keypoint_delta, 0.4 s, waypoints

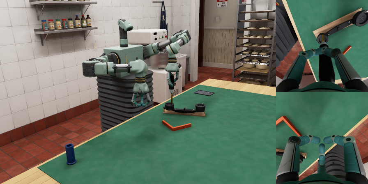R -1 523 1385, 0 100 0, -82 0 57, 11, tips 0 -14 133, 12 7 133, -12 7 132. L 218 469 1651, -1 100 -7, 97 0 -24, 31, tips 0 -10 137, -6 -18 142, -41 3 143. Base. Camera 671, -1 30 95, 100 5 0

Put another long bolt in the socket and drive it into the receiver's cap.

R501501500503499497496499502t500501500i500500500m500500500 L501505499485501506513500499t500492494i480534472m544498484 B500500500
